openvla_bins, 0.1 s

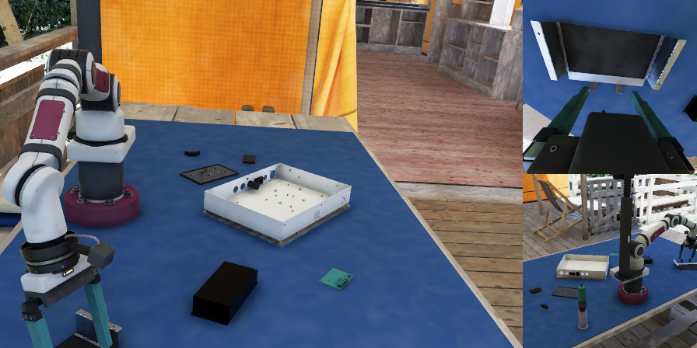R -245 248 715, 16 96 24, 46 -29 84, 80. Camera 557, 8 -93 -35

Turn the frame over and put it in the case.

128 128 128 128 129 128 254
